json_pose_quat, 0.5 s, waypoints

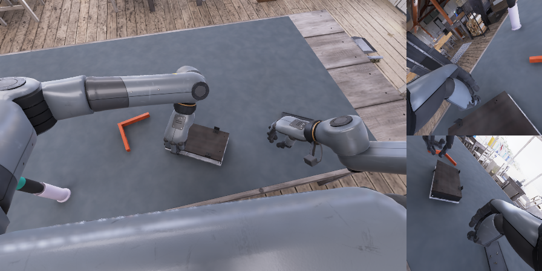R 352 -288 114, 0 0 -100, 86 51 0, 10, tips 17 34 123, 25 60 124, 6 60 124, -13 41 66. L 390 48 109, -2 1 -100, 90 -43 -2, 9, tips 16 -34 124, 25 -60 124, 6 -60 124, -13 -40 65. Base. Camera 112 -8 689, 45 -6 -89, -12 -99 0
{"right": {"position": [0.352, -0.288, 0.114], "rotation": [0.001, -0.496, -0.868, -0.002], "gripper": 0.010, "thumb": [0.017, 0.034, 0.123], "index": [0.025, 0.060, 0.124], "middle": [0.006, 0.060, 0.124], "ring": [-0.013, 0.041, 0.066]}, "left": {"position": [0.390, 0.048, 0.109], "rotation": [0.010, -0.847, -0.532, 0.003], "gripper": 0.009, "thumb": [0.016, -0.034, 0.124], "index": [0.025, -0.060, 0.124], "middle": [0.006, -0.060, 0.124], "ring": [-0.013, -0.040, 0.065]}, "base": [0.000, 0.000, 0.000]}

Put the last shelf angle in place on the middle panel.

{"right": {"thumb": [0.017, 0.033, 0.124], "index": [0.024, 0.059, 0.124], "middle": [0.006, 0.059, 0.124]}, "left": {"position": [0.390, 0.047, 0.110], "rotation": [0.011, -0.846, -0.533, 0.005], "gripper": 0.010, "thumb": [0.016, -0.033, 0.124], "middle": [0.006, -0.059, 0.124], "ring": [-0.013, -0.040, 0.067]}}
